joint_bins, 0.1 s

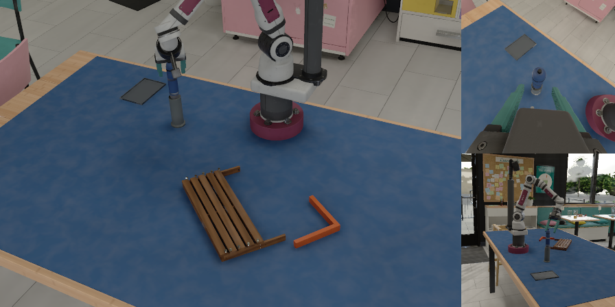R joints 36 12 119 -59 78 105, 150 -274 219, -46 -35 -82, -61 80 0, 56. Camera 1446 665 1130, -68 -40 -61, -46 88 -6

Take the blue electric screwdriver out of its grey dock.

134 133 133 127 116 136 178
